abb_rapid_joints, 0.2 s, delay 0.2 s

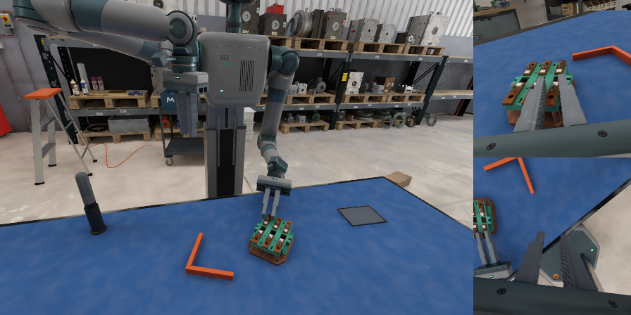R joints 112 51 -105 130 -78 83 127, 456 -231 338, 0 1 -100, -76 -65 0, 24. L joints -13 -1 -15 111 -147 26 -39, 556 10 67, 85 -49 -21, -50 -87 -1, 20. Torso joints 773. Base. Camera 1069 -254 551, -86 24 -44, 25 97 4
T_ROB_R: MoveAbsJ [112.5,50.6,-105.2,130.3,-77.6,82.5,126.8], vmax, fine, tool0;
T_ROB_R: g_MoveTo 24.3;
T_ROB_L: MoveAbsJ [-12.5,-1.3,-15.4,110.6,-147.3,26.3,-38.6], vmax, fine, tool0;
T_ROB_L: g_MoveTo 19.6;
Set_torso [772.5];
Set_base [0.0,0.0,0.0];

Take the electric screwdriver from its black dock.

T_ROB_R: MoveAbsJ [111.8,58.1,-105.0,130.1,-78.6,85.3,107.6], vmax, fine, tool0;
T_ROB_R: g_MoveTo 28.3;
T_ROB_L: MoveAbsJ [-6.9,0.3,-14.1,116.9,-150.4,45.7,-35.4], vmax, fine, tool0;
